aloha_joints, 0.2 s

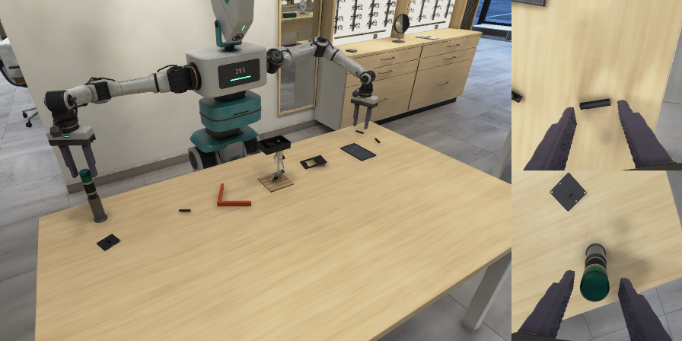R joints 98 110 -84 85 -94 103 9, 216 -685 201, 0 -1 -100, -57 -82 1, 56. L joints 45 98 -72 82 -80 65 -95, 292 653 46, 0 0 -100, -98 -22 0, 53. Torso joints 340. Base. Camera 1342 -708 784, -71 46 -53, 56 83 -3
[0.790, 1.709, -1.248, 1.423, -1.398, 1.143, -1.654, 0.42, 1.714, 1.928, -1.471, 1.487, -1.642, 1.795, 0.149, 0.44, 0.340, 0.000, 0.000, 0.000]

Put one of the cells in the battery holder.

[0.809, 1.708, -1.265, 1.423, -1.401, 1.144, -1.653, 0.42, 1.723, 1.901, -1.387, 1.465, -1.660, 1.891, 0.146, 0.44, 0.341, 0.000, 0.000, 0.000]
